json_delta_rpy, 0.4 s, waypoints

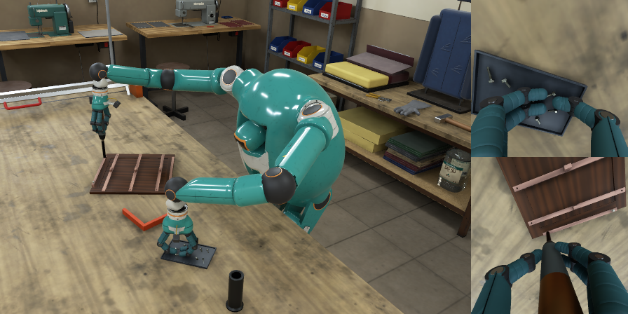R 521 -510 153, 5 2 -100, 71 70 5, 18, tips 0 -18 143, 12 16 144, -12 20 145. L 512 171 2, 0 0 -100, 85 -53 0, 7, tips 0 12 130, 12 -11 131, -12 -12 131. Base. Camera 950 1111 890, -49 -73 -47, -84 54 5

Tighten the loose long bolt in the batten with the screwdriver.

{"right": {"position": {"x": -0.1, "y": 0.1, "z": -15.0}, "rotation": {"roll": 0.2, "pitch": 0.5, "yaw": 0.1}, "grip": 0.03, "thumb": {"thumb_x": 0.0, "thumb_y": 26.5, "thumb_z": -12.7}, "index": {"index_x": 0.0, "index_y": -19.0, "index_z": -8.3}, "middle": {"middle_x": 0.0, "middle_y": -23.3, "middle_z": -9.0}}, "left": {"position": {"x": 1.1, "y": -0.7, "z": -1.5}, "rotation": {"roll": 0.1, "pitch": 0.1, "yaw": 0.0}, "grip": 0.00, "thumb": {"thumb_x": 0.0, "thumb_y": -5.0, "thumb_z": 0.0}, "index": {"index_x": 0.0, "index_y": 5.0, "index_z": 0.0}, "middle": {"middle_x": 0.0, "middle_y": 5.0, "middle_z": 0.0}}, "base": {"forward": -0.1, "left": 0.2, "turn_left": 0.0}}
